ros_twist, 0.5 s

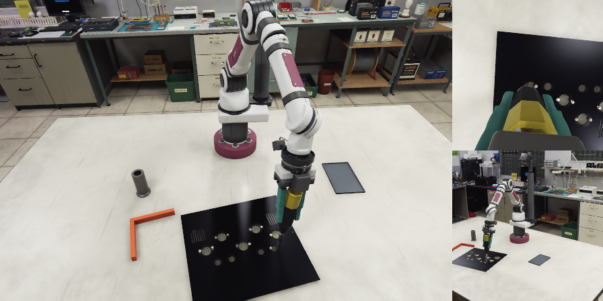R 468 109 141, 20 -6 -98, 21 -97 10, 33. Camera 883 -28 675, -78 -1 -62, 2 100 -3

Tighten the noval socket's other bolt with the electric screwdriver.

twist: {linear: {x: -0.009, y: 0.036, z: -0.006}, angular: {x: -0.27, y: -0.06, z: 0.00}}
gripper: {position: 0.000}
